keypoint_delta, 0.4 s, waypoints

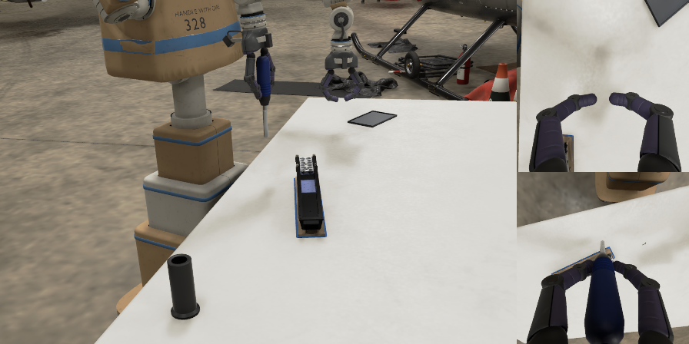R -8 328 1354, 8 100 -3, 52 -2 85, 26, tips 0 -21 145, 0 21 146. L 214 437 1615, -1 100 0, 99 1 13, 16, tips 0 17 130, 0 -16 131. Base. Camera 558, -2 37 93, 100 6 0

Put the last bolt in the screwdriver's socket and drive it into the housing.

R500499499508500514492501489t500516494i500478492 L500500500504500500495500499t500500500i500500500 B495443488
